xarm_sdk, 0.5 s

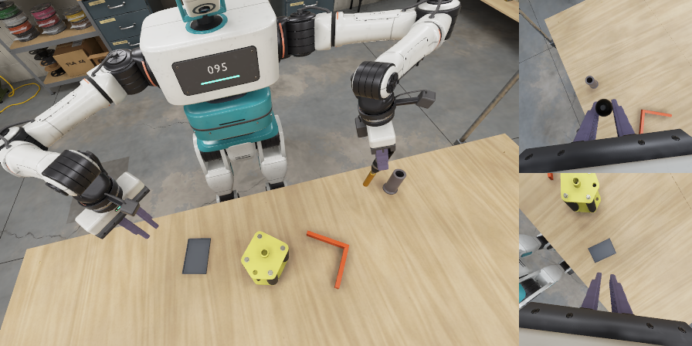R 420 -261 235, -1 0 -100, 70 -71 -1, 20. L 385 363 252, 8 31 -95, 95 -30 -1, 30. Base. Camera 712 32 799, -56 2 -83, 19 98 -11
right.set_servo_cartesian([420.5, -260.5, 235.3, -179.6, 0.1, 44.5])
right.set_gripper_position(131)
left.set_servo_cartesian([385.1, 362.5, 251.9, -179.3, -18.7, 72.5])
left.set_gripper_position(196)
base.move(0.0, 0.0, 0.0)

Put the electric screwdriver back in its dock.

right.set_servo_cartesian([420.2, -260.4, 235.3, -179.7, 0.1, 44.5])
left.set_servo_cartesian([362.2, 466.5, 247.7, -179.8, -22.0, 88.5])
left.set_gripper_position(129)
base.move(0.1, 0.1, 0.0)
